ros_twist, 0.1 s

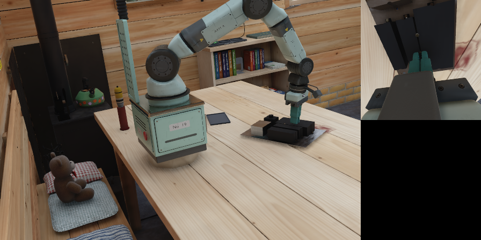R 488 -114 73, -5 10 -99, 90 43 0, 6. Camera -417 -1296 622, 32 89 -33, 92 -37 -11

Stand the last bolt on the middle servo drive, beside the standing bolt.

twist: {linear: {x: 0.001, y: -0.001, z: -0.020}, angular: {x: 0.00, y: 0.00, z: 0.00}}
gripper: {position: 0.000}
